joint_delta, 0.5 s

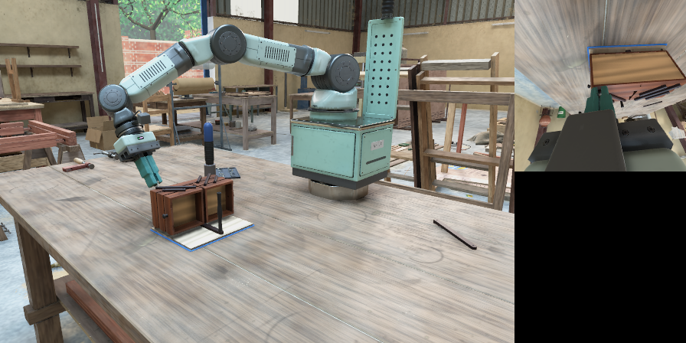R joints 22 72 2 50 25 78 47, 584 -155 128, -10 53 -84, -98 -20 -1, 6. Camera 1030 668 389, -68 -69 -26, -71 70 -1

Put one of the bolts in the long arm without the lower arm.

R500503500499500498499506
